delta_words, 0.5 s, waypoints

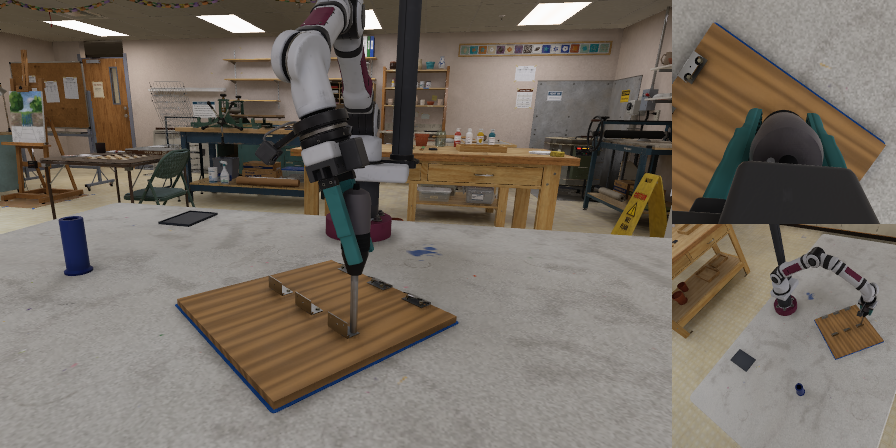R 32 163 496, 31 94 -12, -37 0 -93, 38. Camera 295, 0 26 97, 100 -2 0

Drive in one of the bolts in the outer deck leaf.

R left 2 up 19 away 14 tipaway 0 close 10
